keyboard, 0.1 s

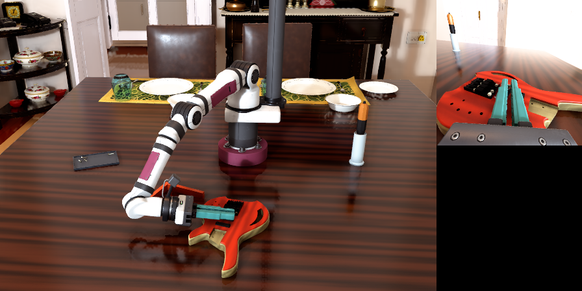R 24 664 999, 99 12 -1, -1 0 -100, 6. Camera 1467, 0 42 91, 100 1 0

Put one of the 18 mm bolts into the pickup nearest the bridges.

> z4
